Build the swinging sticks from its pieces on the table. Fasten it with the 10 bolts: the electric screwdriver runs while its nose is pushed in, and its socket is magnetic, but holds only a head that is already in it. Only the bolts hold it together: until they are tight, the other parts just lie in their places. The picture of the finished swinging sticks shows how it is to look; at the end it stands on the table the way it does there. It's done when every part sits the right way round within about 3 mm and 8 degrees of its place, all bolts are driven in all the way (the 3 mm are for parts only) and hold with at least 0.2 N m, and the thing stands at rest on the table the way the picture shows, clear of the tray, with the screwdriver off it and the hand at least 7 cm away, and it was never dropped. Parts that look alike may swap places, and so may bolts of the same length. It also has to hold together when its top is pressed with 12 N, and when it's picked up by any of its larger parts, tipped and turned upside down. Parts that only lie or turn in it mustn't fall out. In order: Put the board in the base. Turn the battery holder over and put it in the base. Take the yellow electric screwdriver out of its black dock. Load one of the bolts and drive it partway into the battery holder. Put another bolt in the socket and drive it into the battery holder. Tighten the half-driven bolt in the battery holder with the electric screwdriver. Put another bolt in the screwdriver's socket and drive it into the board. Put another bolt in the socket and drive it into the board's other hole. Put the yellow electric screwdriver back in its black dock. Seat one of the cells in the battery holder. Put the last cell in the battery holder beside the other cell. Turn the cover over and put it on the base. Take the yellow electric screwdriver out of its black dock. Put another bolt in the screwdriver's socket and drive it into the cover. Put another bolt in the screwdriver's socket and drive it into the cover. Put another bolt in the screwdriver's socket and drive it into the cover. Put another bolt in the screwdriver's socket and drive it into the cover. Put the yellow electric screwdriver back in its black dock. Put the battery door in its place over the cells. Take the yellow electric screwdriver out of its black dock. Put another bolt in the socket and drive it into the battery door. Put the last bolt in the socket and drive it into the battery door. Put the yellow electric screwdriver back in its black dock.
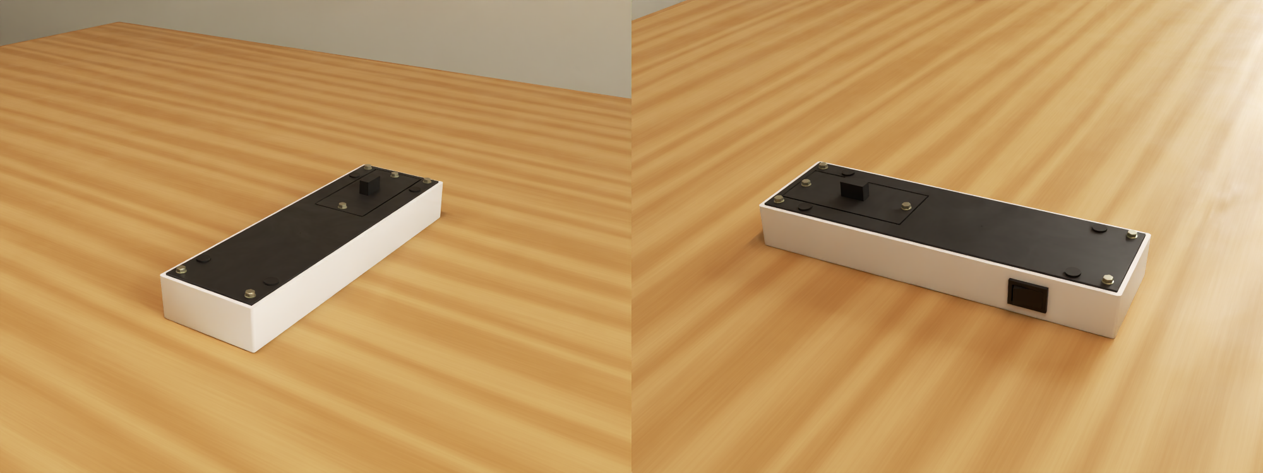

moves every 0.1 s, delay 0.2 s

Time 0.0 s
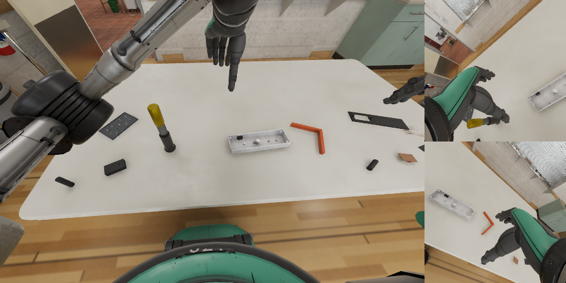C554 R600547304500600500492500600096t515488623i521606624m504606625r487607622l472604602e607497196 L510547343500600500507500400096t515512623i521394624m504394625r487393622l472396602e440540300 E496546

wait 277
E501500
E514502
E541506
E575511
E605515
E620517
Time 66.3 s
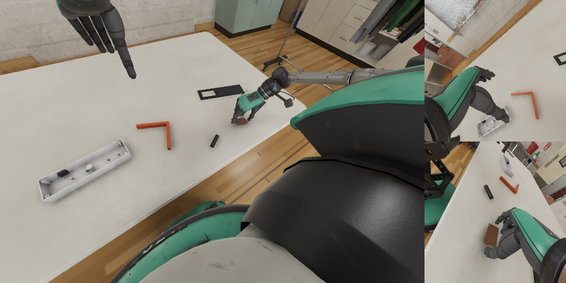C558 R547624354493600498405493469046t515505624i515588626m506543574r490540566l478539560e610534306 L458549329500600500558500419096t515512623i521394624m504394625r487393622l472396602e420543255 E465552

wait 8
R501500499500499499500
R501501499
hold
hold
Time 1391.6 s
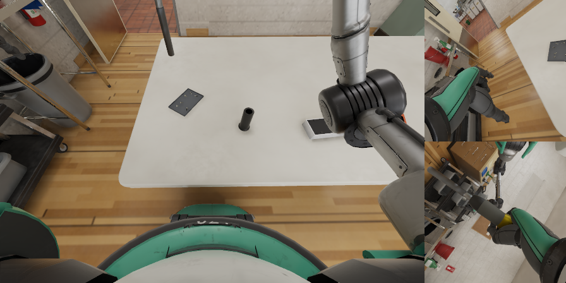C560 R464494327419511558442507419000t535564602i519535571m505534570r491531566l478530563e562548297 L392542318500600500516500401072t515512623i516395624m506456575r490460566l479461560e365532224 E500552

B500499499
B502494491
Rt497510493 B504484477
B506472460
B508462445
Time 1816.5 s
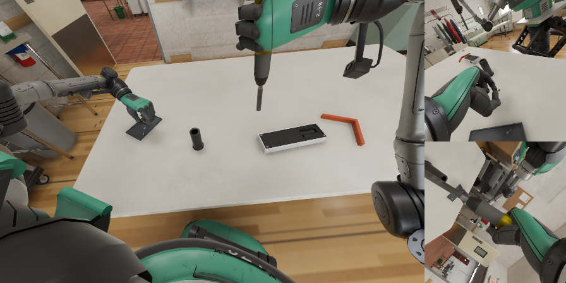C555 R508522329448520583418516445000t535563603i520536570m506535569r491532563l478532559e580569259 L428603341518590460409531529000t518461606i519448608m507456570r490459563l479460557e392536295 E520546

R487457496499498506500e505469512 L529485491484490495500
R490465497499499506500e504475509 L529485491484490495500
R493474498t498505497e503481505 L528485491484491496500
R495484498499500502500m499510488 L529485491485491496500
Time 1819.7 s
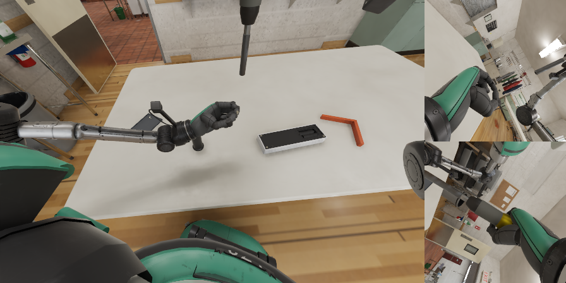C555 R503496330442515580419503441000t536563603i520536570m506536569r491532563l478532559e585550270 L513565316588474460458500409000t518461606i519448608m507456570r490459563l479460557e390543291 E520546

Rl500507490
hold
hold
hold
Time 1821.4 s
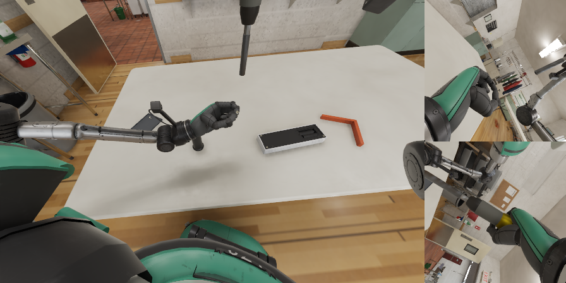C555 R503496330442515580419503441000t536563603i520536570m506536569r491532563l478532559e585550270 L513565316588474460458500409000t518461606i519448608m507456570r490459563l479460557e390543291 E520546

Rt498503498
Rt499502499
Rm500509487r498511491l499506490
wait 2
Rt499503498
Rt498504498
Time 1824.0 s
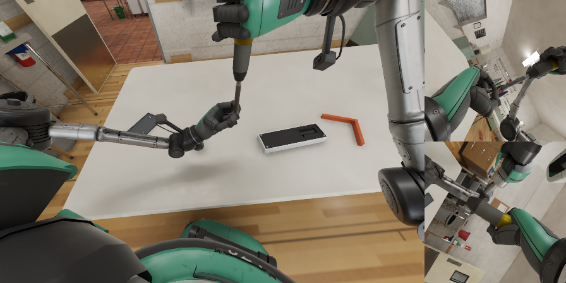C555 R496519324423514562437502422000t535563603i520536570m505535569r491532563l478532559e581564262 L511564313580456458459511410000t518461606i519448608m507456570r490459563l479460557e394549295 E520546

hold
hold
R500499499500500499500m500510489
hold
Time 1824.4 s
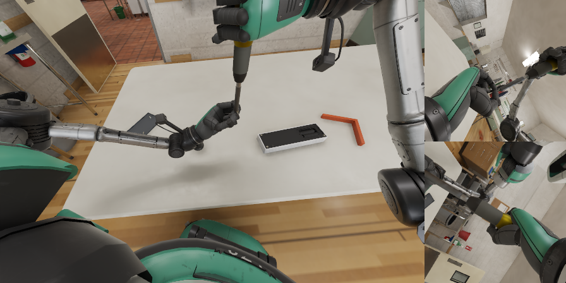C555 R496520324423514562437502422000t535563603i520536570m506535569r491532563l478532559e581564262 L511565313580456458459511410000t518461606i519448608m507456570r490459563l479460557e394549295 E520546

Rr500511491
hold
hold
Ri501508485
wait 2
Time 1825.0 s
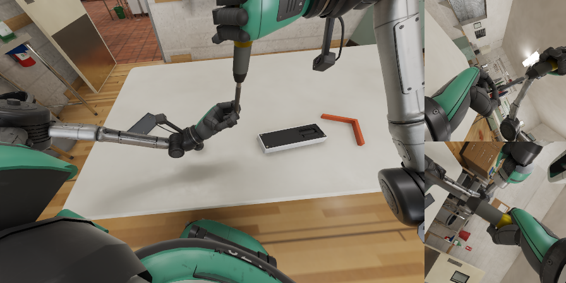C555 R496520324423515562437503422000t535563603i520536570m506536569r491532563l478532559e581564262 L511565313580456458459511410000t518461606i519448608m507456570r490459563l479460557e394549295 E520546

Rr499512491
Rt499503499m500510488
hold
Rt499504498
Rt498504498
Rt498504497r498511492
Rt498505497
hold
Rt498505497
hold
Rt498505497l500507491
hold
Rt498506497
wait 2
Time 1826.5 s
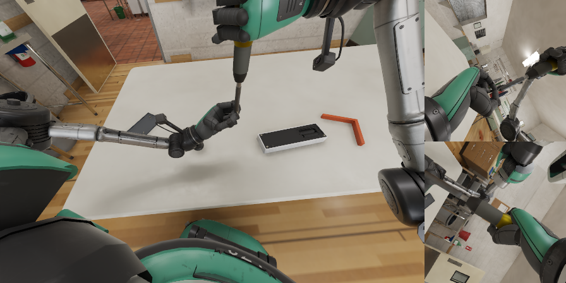C555 R496520324423515562437503422000t535564603i519536570m505536569r491532563l478532559e581564262 L511564313580456458459511410000t518461606i519448608m507456570r490459563l479460557e394549295 E520546

Rt497506496
Rl500507490 L500499500500500502500
R501498500 L499499500499500506500
R502498499 L498498499499500510500
R502498499t498507496r499511491 L498499499498500512500
L499499499499500510500
hold
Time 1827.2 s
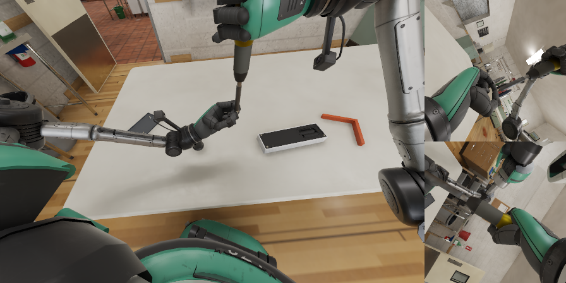C555 R496520324423515562437503422000t534565602i519536570m505536569r491532563l478532559e581564262 L511564313582460459458508410000t518461606i519448608m507456570r490459563l479460557e392547293 E520546

Rt498507495
R501500500
Ri502508486
R500500499r500512491
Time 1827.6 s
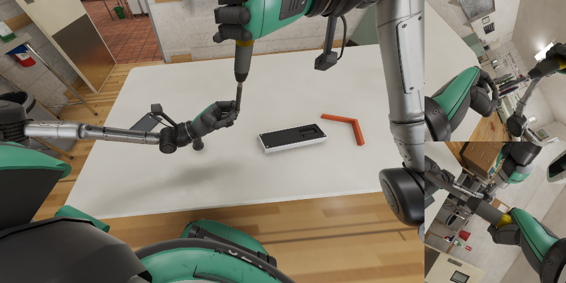C555 R497520324423515562437503422000t534565602i519536570m505536569r491532563l478532559e581564262 L511565313586469459458502409000t518461606i519448608m507456570r490459563l479460557e389544291 E520546

R500500499
R500501500t499502499
R500501500t500501500
R500501499499500500500
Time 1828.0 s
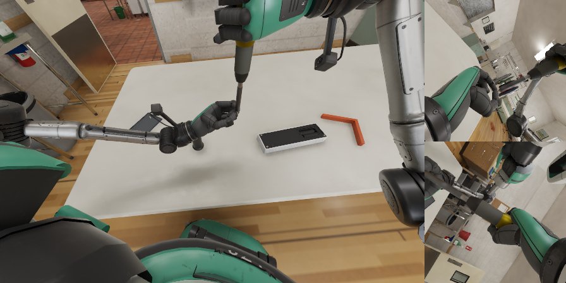C555 R497520324423515562437503422000t535565602i520536571m505536569r491532563l478532559e581564262 L511565313586469459458502409000t518461606i519448608m507456570r490459563l479460557e389544291 E520546

Rt499501499
R500500499i502508485r499511491
hold
R500500500
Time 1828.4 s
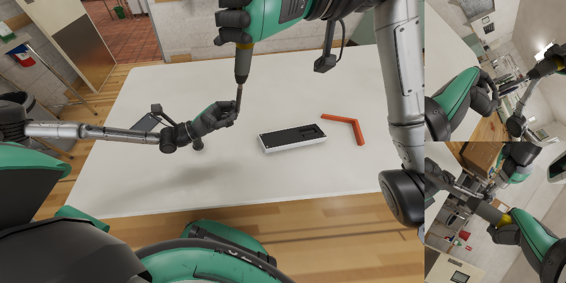C555 R497521324423515562437502422000t536563603i520536570m505536569r491532563l478532559e581565261 L511565313586469459458502409000t518461606i519448608m507456570r490459563l479460557e389544291 E520546

Lt500499500
Rr498511491
hold
hold
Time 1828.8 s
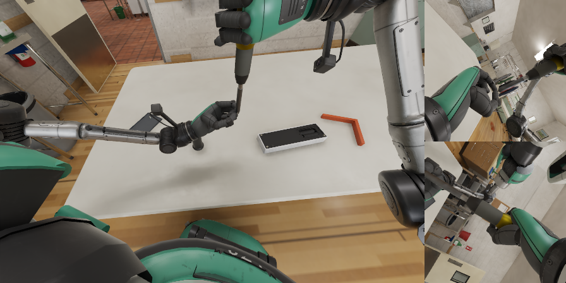C555 R497521324423515562437502422000t536563603i520536570m505536569r491532563l478532559e581565261 L511565313586469459458502409000t518461606i519448608m507456570r490459563l479460557e389544291 E520546

hold
hold
Rr499512492
hold
hold
Ri501508485
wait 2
Rt499503499
Rm500509487
hold
Rt498504498
hold
Rt498505498
Rt498505497
hold
Rm500510488
Rt498505497
Rt497506497
Li500501500m499500501r500500501
Rt498506496
Rt498506496 Ll500500501
Lm500500501
Rt498506496
R500498499
R500496499t498507496r500511491
R500493499
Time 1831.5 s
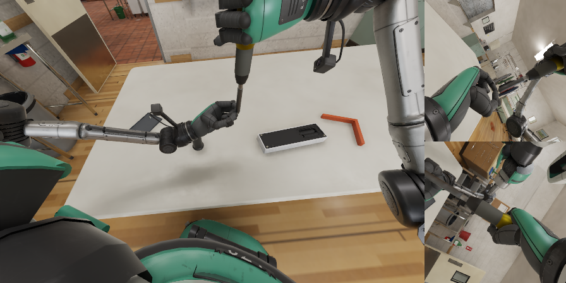C555 R497521324423515562437502422000t535564602i520536570m505535569r491532563l478532559e581565261 L511565313586469459458502409000t518461606i519448608m506457572r490459564l479460558e389544291 E520546

R500490499l500507489
R500488500t498507495
R500490500
R500493499
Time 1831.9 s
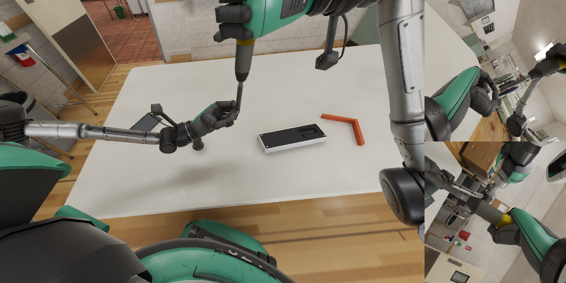C555 R497519324423515562437502422000t535565602i520536570m505535569r491532563l478532559e581564262 L511565313586469459458502409000t518461606i519448608m506457572r490459564l479460558e389544291 E520546

R500496499r499512492
Rl500507490
Ri502508485
hold
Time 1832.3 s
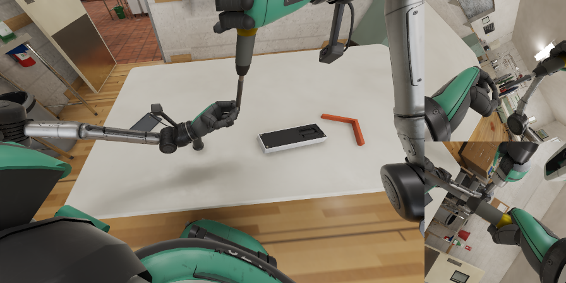C555 R497516324423515562437502422000t535565602i520536570m505535569r491532563l478532558e581562263 L511565313586469459458502409000t518460606i519448608m506457572r490459564l479460558e389544291 E520546

hold
Rt499502499r498511492
Rt499501500
hold
Rt499502499
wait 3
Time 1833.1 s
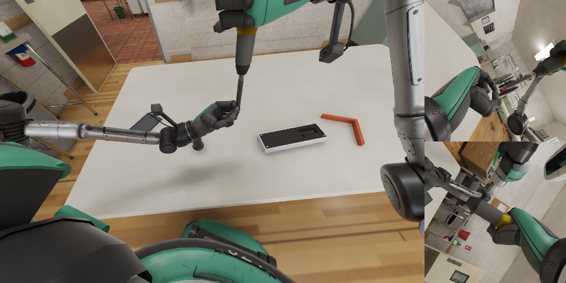C555 R497516324423515562437502422000t535563603i520536570m505535569r491532563l478532559e581562263 L511565313586469459458502409000t518460606i519448608m506457572r490459564l479460558e389544291 E520546

hold
hold
Rm500510489
hold
Rr499512492
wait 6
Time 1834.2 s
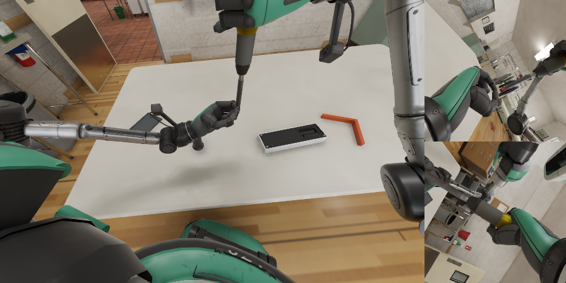C555 R497516324423515562437502422000t535563603i520536570m505536569r491532563l478532559e581562263 L511565313586469459458502409000t518460606i519448608m506457572r490459564l479460558e389544291 E520546

hold
hold
Rl500507491
Rm501510488
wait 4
Rl500507490
hold
Rm500510488
Ri501508486
hold
Rr500511491
hold
hold
Rt499503498
Rt498504498
Rr499512492
Rt498504497
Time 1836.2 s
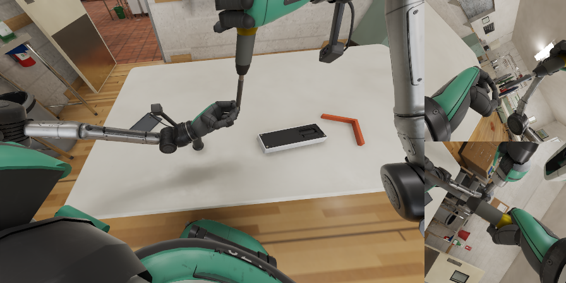C555 R497516324423515562437502422000t535564603i520536570m506536569r491532563l478532559e581562263 L511565313586469459458502409000t518460606i519448608m506457572r490459564l479460558e389544291 E520546

hold
Rt498505497m500509488
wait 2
Ri502508485r498511491
Rt498505497
Rt498504498
Rt499502499
L499500500t500498499i500502499r500501501
R501498500t499501499 L496500501t501492496i502507495m500500499r499500500l500500499
R503498500500501499500t499502499 L493499503t501489494i502510493m500500498r500500498
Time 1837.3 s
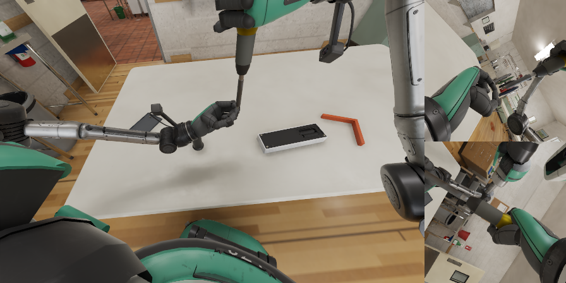C555 R497516324423515562437502422000t535564602i520536570m505536569r491532563l478532559e581562263 L511565313586469459458502409000t518460606i519448608m506457572r490459564l479460558e389544291 E520546

R509497502500503499500 L487499506t501492495i501507495m500500499r500500499
R518496505500505500500 L480499509t500498498i498501498m500500502r500500501l501500501
R529497510499507500500 L474499511t501507501i499492500m500500504l500500502
R537498513499509500500 L472498513t501502501i499496501m500500502r500500502
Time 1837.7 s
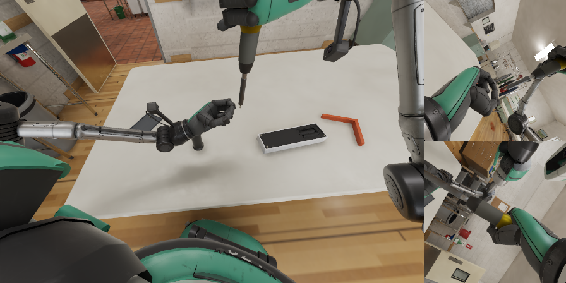C555 R500515325425514564435503424000t535563603i520536570m505535569r491532563l478532559e581562263 L507565315586469459458502409000t516458605i519450607m506457570r490459563l478460557e388543289 E520546

R543499514499511499500r499512492e520498487 L473499513t501507502i499492501m500500502r500500502
R545500515500512499500 L474499512t500510501i498489501l501500501
R545503515500512499500 L477500510t500511502i499489500
R543507515500512500500 L480501508t500502500i500499500
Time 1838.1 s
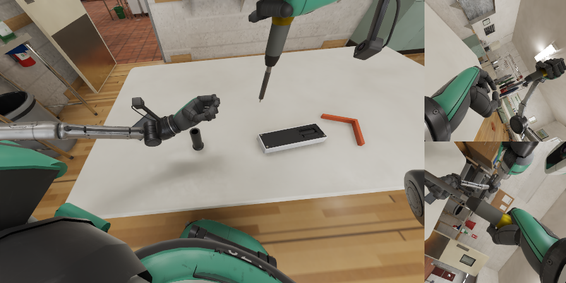C555 R515515330434515574426502433000t535563603i520536570m505535569r491532563l478532559e587562259 L496564320586469459458502409000t518464606i518442608m506457574r490459565l478460559e383540284 E520546

R542513515499511500500 L485502506t500503500i500498500
R541518515499511499500e514506482 L491501504t499504500i499497500
R540522514499511499500 L496500502t499505500
R540523514500511499500
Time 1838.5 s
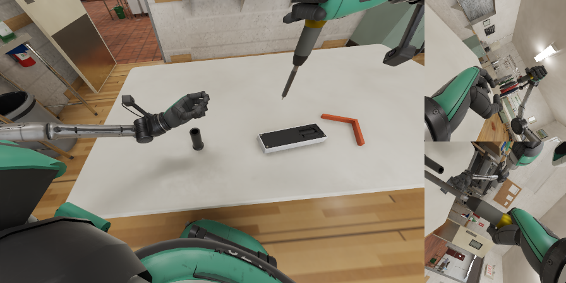C555 R533519337446514583416502445000t535563603i520536570m506536569r491532563l478532559e593563253 L489565324586469459458502409010t518471607i518435608m506457574r490459566l479460559e381538280 E520546

R539524514500510500500 Lt500501499
R539524514499510500500m499509488
R539525514499511500500
R540524515499511499500
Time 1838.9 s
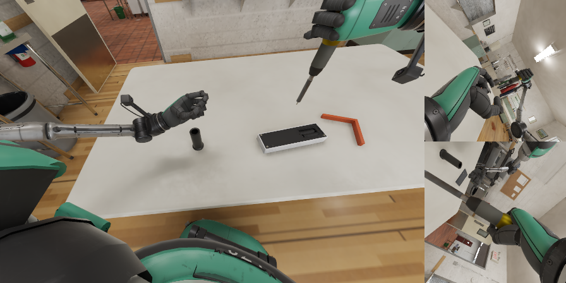C554 R555531346459514590409502459000t535563603i520536570m505536569r491532563l478532559e602569248 L493567327585469458457503410015t517475607i517432608m506457574r490459566l479460559e385541284 E520546

R539525514499511499500e506504488
R539524514499511500500
R539525514499511500500m500509488
R540524515500510500500
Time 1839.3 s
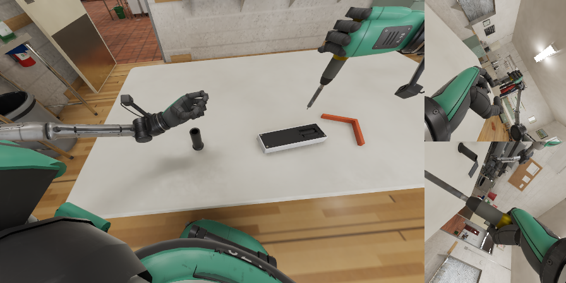C554 R569540351472515595404502471000t535563603i520536570m505535569r491532563l478532559e603572243 L493567327585469458457502410015t517475606i517432608m506457574r490459566l479460559e385541284 E520546

R539525514500510499500
R539524514499511499500m501510488
R537524514499511500500i501508485
R533524513499509500500
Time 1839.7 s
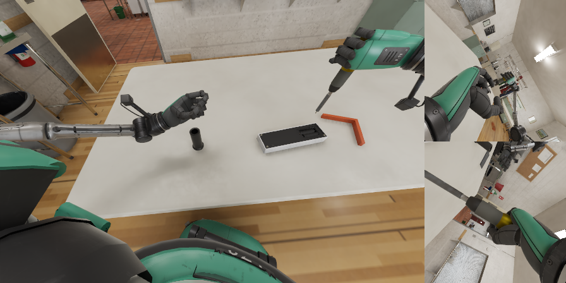C554 R588552358487514598401502486000t535563603i520536570m505535569r491532563l478532559e603574241 L493567327585469458457502410015t517475606i517432608m506457574r490459566l479460559e385540284 E520546

R526525510499507500500
R518524506499505499500
R510523503499503500500e498504496
R503520501t499503498
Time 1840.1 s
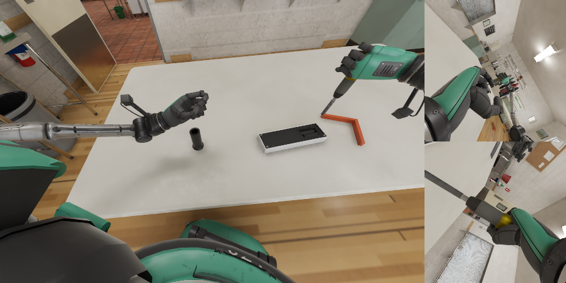C554 R601562363498515599400502498000t535563603i520536570m506536569r491532563l478532559e602574241 L493567327585469458457502410015t517475606i517432608m506457574r490459566l479460559e385540284 E520546

R500514500t498504498
R499509499
Rt498504498
Rt499503498r500511492
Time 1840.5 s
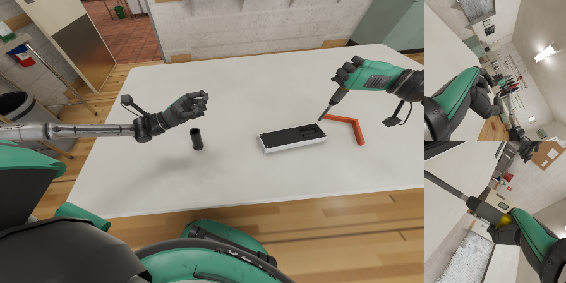C554 R603570363500515599400502499000t535564603i520536570m506536569r491532563l478532559e601576241 L493567327585469458457502410015t517475606i517432608m506457574r490459566l479460559e385541284 E520546

R500498500t499502499
hold
hold
Rt499503499m500509488
Rt499503498
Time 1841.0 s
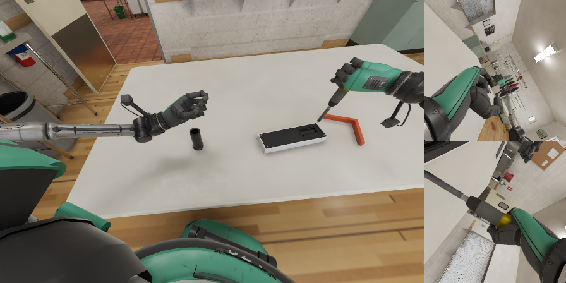C554 R603570363500515599400502500000t535563603i520536570m506536569r491532563l478532559e601577240 L493567327585469458457502410015t517475606i517432608m506457574r490459566l479460559e385541284 E520546

Rt499504498r499511491
hold
Rt498505498
Rt498505497
hold
Ri502508486
Rt498505497r498511492
hold
Rt499502499
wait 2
Rt499502499
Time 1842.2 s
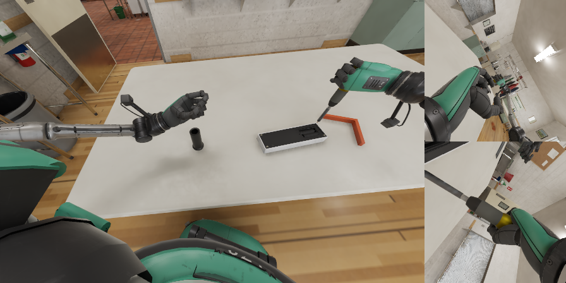C554 R603570363500515599400502500000t535563603i520536570m506535569r490532563l478532559e601577240 L493567327585469458457502410015t517475606i517432608m506457574r490459566l479460559e385541284 E520546

Rm499510488
hold
Rr499512492
hold
Rm500510488
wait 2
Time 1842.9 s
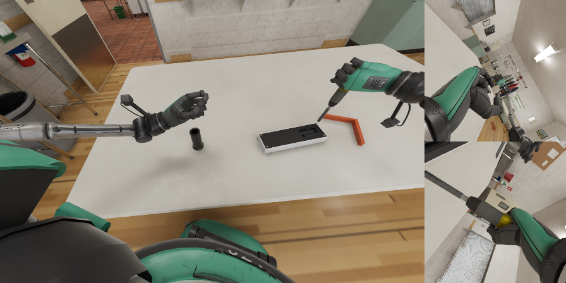C554 R603570363500515599400502500000t535563603i520536570m505535569r491532563l478532559e601577240 L493567327585469458457502410015t517475606i517432608m506457574r490459566l479460559e385541284 E520546

hold
hold
Rm501510488r500511492
Ri501508486
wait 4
Rt498503498
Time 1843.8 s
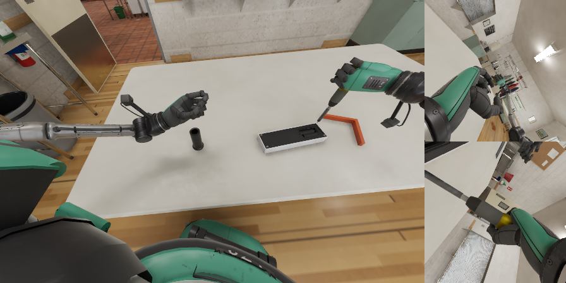C554 R603570363500515599400502500000t535563603i520536570m506535569r491532563l478532559e601577240 L493567327585469458457502410015t517475606i517432608m506457574r490459566l479460559e385541284 E520546

Rt498504498r499511492
Rm500510488
Rt499503498
Rt499502499
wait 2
Rt499503498
hold
Rt498504498
Rt498504498
Rr498511492
Rt499503498
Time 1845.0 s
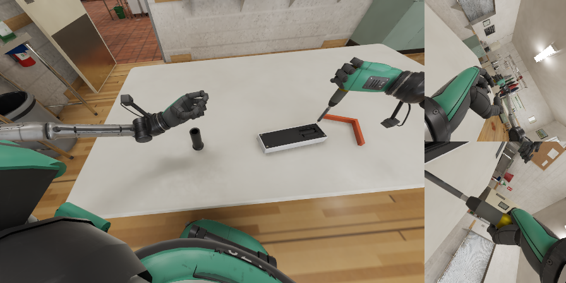C554 R603570363500515599400502500000t535564603i520536570m506536569r491532563l478532559e601577240 L493567327585469458457502410015t517475606i517432608m506457574r490459566l479460559e385541284 E520546

Rt499502499
hold
Rt499503498
hold
Rr499511492
Rt498504498
hold
Rt498505498r500511492
Ri502508485
Rt498505497
Rt499503498
Rt499502499
hold
Rt499502499
Rm499510488
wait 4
Rm500510489
hold
hold
Rr499511491
Rm501510488
hold
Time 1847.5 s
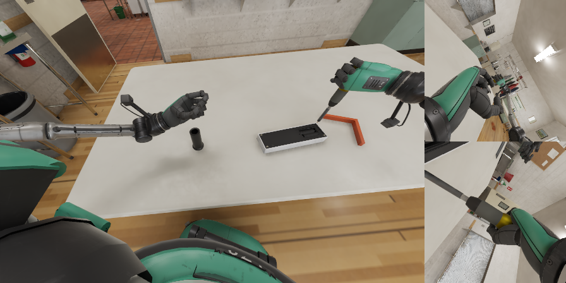C554 R603570363500515599400502500000t535563603i520536570m505536569r491532563l478532559e601577240 L493567327585469458457502410015t517475606i517432608m506457574r490459566l479460559e385541284 E520546

hold
Ri501508486
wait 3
Rt499503498m500510488
Rr499511492
Rt498504497
hold
Rt498504497
Rt498503498
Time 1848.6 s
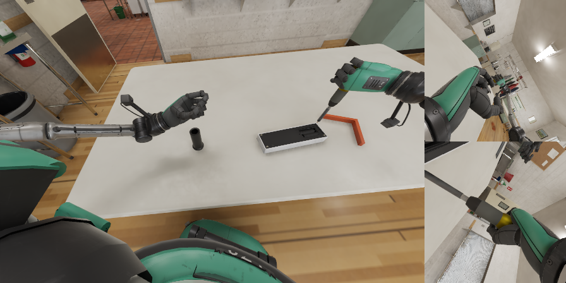C554 R603570363500515599400502500000t535563603i520536570m506536569r491532563l478532559e601577240 L493567327585469458457502410015t517475606i517432608m506457574r490459566l479460559e385541284 E520546

Rt499502499
Rt499502500
hold
hold
Rt499502499
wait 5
Rl501507490
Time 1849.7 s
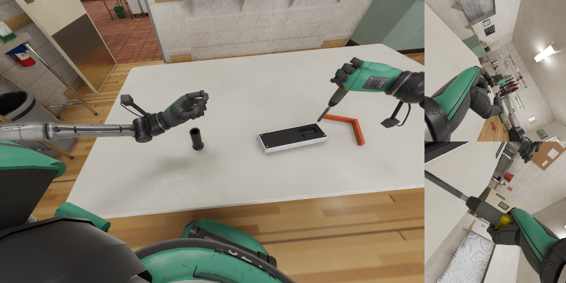C554 R603570363500515599400502500000t535563603i520536570m506536569r491532563l478532559e601577240 L493567327585469458457502410015t517475606i517432608m506457574r490459566l479460559e385541284 E520546

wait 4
Rm499510488
Rl500507491
hold
hold
hold
Rm500510488
hold
R500500499l500507491
R500501499m501510488
R500503499
R499503500
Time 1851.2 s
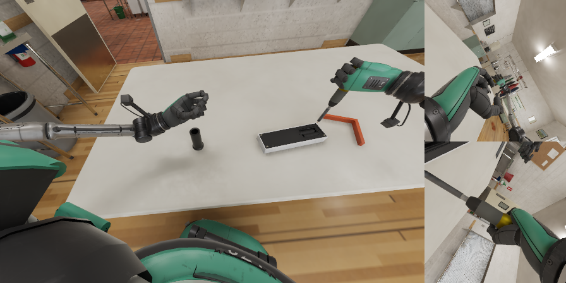C554 R603570363500515599400502500000t535563603i520536570m505536569r491532563l478532559e601577240 L493567327585469458457502410015t517475606i517432608m506457574r490459566l479460559e385541284 E520546

R499503500
R499502500
R500502500
Ri502508485
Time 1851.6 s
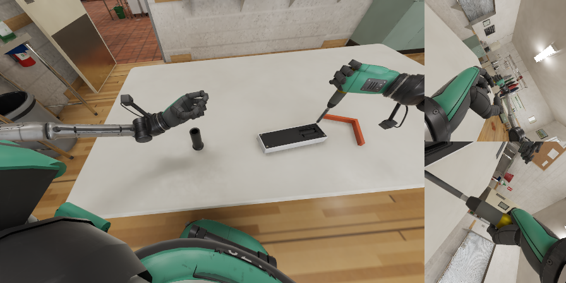C554 R603572363500515599400502499000t535563603i520536570m506536569r491532563l478532559e600577240 L493567327585469458457502410015t517475606i517432608m506457574r490459566l479460559e385541284 E520546

R500500499
R500500499
Rl499507491
R500500500
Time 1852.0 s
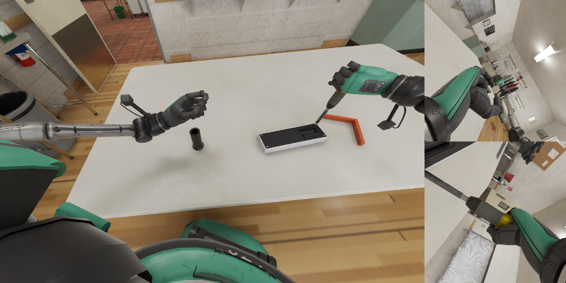C554 R603573364500515599400502499000t535563603i520536570m506536569r491532563l478532559e600578240 L493567327585469458457502410015t517475606i517432608m506457574r490459566l479460559e385541284 E520546

hold
R500500499l500507491
R500500499
R500501500m500509488
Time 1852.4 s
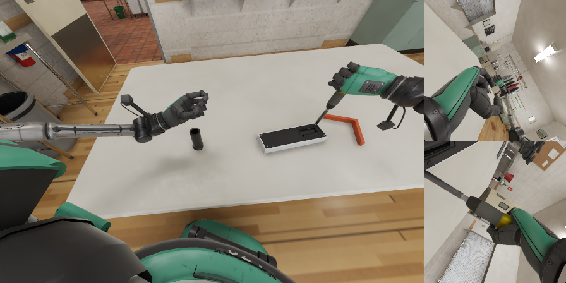C554 R603573364500515599400502499000t535563603i520536570m506536569r491532563l477532559e600578240 L493567327585469458457502410015t517475606i517432608m506457574r490459566l479460559e385541284 E520546

R500501500
R499501500
R499501499
R499501499
